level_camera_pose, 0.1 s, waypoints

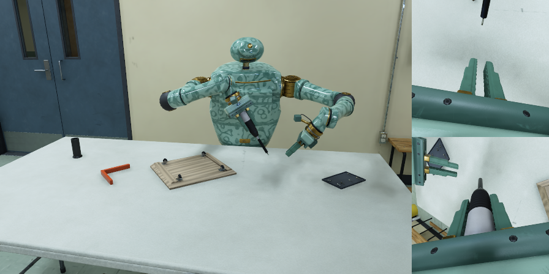R 180 365 1280, 52 84 -18, -85 47 -23, 31. L 337 469 1232, -61 76 21, 36 3 93, 13. Base. Camera 578, -1 30 95, 100 2 0
R545591570552584482415547477031 L584617558439576521536503593013 B500500500

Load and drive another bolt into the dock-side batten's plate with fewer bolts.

R525591572513599496402512481000 L606619552458590515554511583010
